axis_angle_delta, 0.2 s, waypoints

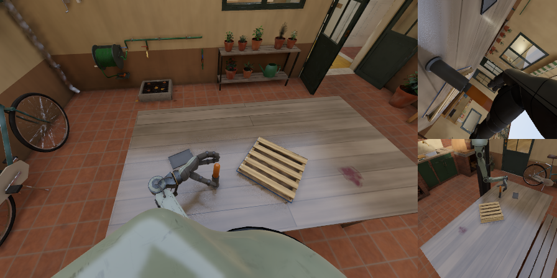R 335 319 176, 67 -74 -5, 74 67 -4, 115, tips 19 -13 147, 28 125 149, 5 126 150, -16 126 145. Base. Head 50 50. Camera 79 60 845, 41 49 -77, 76 -64 0

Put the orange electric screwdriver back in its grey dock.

position: -1.0 1.0 0.4; rotation: -0.09 0.67 -0.73 0.1; thumb: 0.0 0.1 0.0; index: 0.0 0.0 0.0; middle: 0.0 0.0 0.0; ring: 0.0 0.0 0.0
base: 0.0 0.0 0.0
head: -0.2 0.0
